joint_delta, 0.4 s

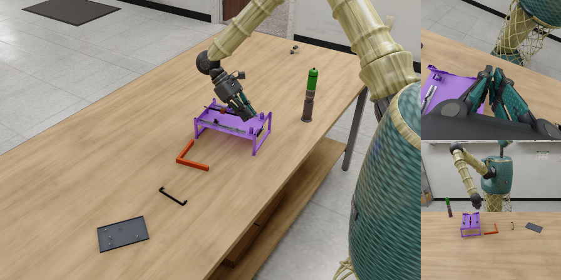R joints 149 47 -7 106 -31 -83 -159, 480 -511 176, -64 28 -72, 39 92 1, 6. Torso joints 607. Base. Camera 414 646 946, 14 -78 -61, -99 -15 -3

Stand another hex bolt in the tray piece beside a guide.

R504517473510474518490495 B500500500
